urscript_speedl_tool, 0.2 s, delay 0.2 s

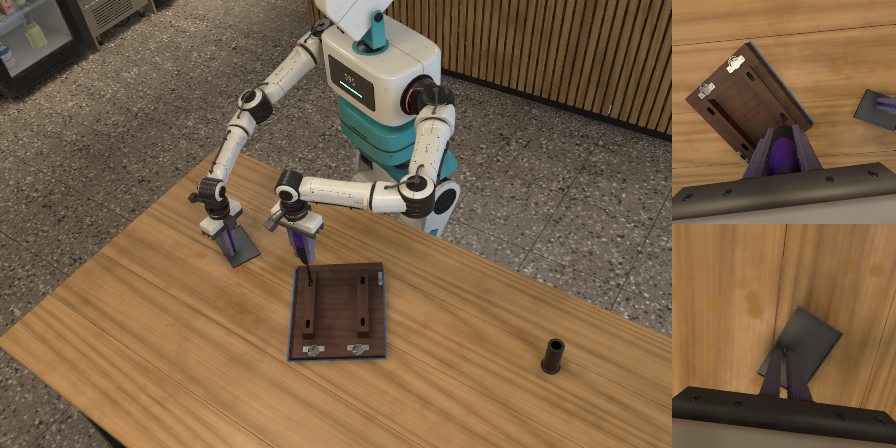R -470 1461 1262, 0 100 1, 59 0 81, 10. L -218 1307 1094, 0 100 0, -85 0 53, 31. Base. Camera 1479, -8 74 67, 99 10 0

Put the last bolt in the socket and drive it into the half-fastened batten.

speedl(in_tool([0.000, 0.000, 0.000, 0.00, 0.00, 0.02]), a=5) # right
rq_move(230) # right
speedl(in_tool([0.000, 0.000, 0.000, 0.00, 0.00, 0.00]), a=5) # left
rq_move(208) # left
set_base([0.000, 0.000, 0.00])
